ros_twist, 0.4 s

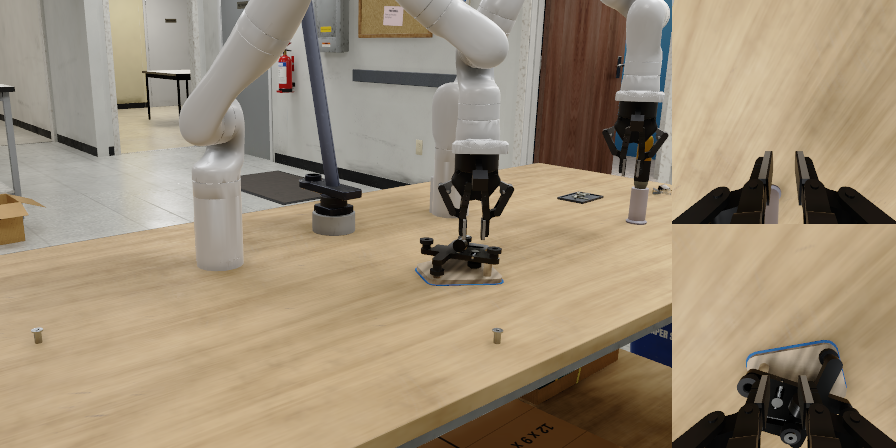R 440 -23 871, 1 1 -100, -70 -71 -1, 26. L 459 456 931, 0 0 -100, -87 -50 0, 20. Camera 1216 -934 1189, -76 59 -26, 61 79 0

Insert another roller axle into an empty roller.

right_twist: {linear: {x: 0.186, y: -0.152, z: -0.029}, angular: {x: -0.01, y: 0.01, z: 0.00}}
right_gripper: {position: 0.026}
left_twist: {linear: {x: 0.000, y: 0.000, z: 0.000}, angular: {x: 0.00, y: 0.00, z: 0.00}}
left_gripper: {position: 0.020}
